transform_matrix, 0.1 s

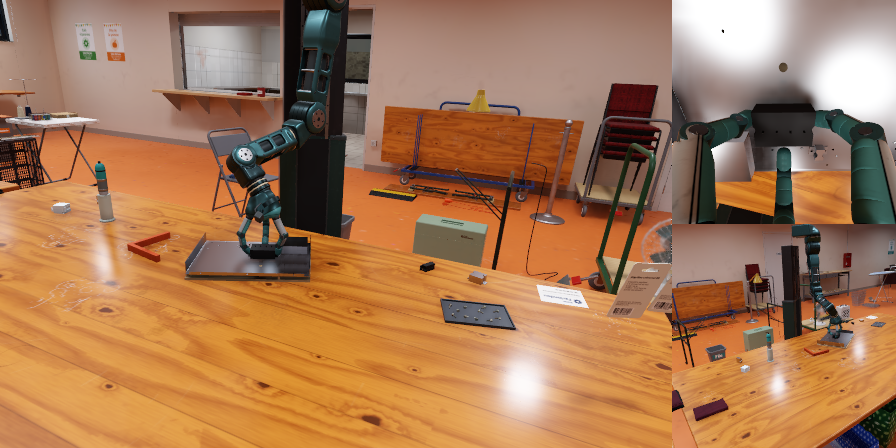R 301 -178 38, -3 0 -100, -61 -79 2, 60, tips 0 -45 153, 38 22 152, -23 13 149. Base. Camera 1385 -189 494, -92 18 -34, 18 98 5
matrix: 0.792 -0.610 -0.031 0.301 -0.610 -0.792 0.000 -0.178 -0.025 0.020 -1.000 0.038; gripper: 0.060; thumb: 0.000 -0.045 0.153; index: 0.038 0.022 0.152; middle: -0.023 0.013 0.149
base: 0.000 0.000 0.000

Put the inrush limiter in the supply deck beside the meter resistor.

matrix: 0.791 -0.610 -0.034 0.301 -0.611 -0.792 -0.003 -0.178 -0.025 0.023 -0.999 0.038; gripper: 0.064; thumb: 0.000 -0.047 0.153; index: 0.040 0.024 0.152; middle: -0.025 0.014 0.149
